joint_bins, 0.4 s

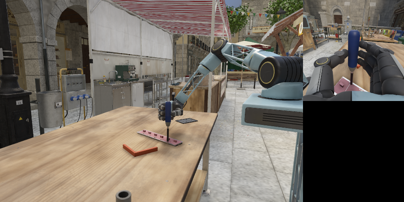R joints 52 71 39 104 30 78 -55, 561 45 930, -27 96 2, 96 27 0, 25, tips 0 -26 175, 30 22 178, 0 22 178, -30 22 178. Torso joints 514. Base. Camera 82 1012 1177, 51 -84 -16, -86 -52 0

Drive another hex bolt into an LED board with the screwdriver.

128 129 128 127 128 128 128 17 128 128 128 128 128 128 128 128 128 128 128 128 128 128 128 128
